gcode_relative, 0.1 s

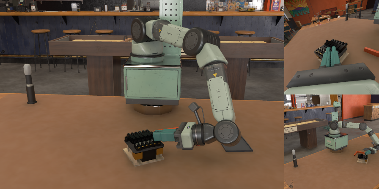R 456 45 81, -26 -94 -21, -96 27 0, 6. Camera 1282 79 502, -94 -10 -32, -10 99 0

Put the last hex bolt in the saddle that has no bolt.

G91 G1 X0.0 Y0.0 Z0.0 A0.0 B0.0 C0.0 S0.0
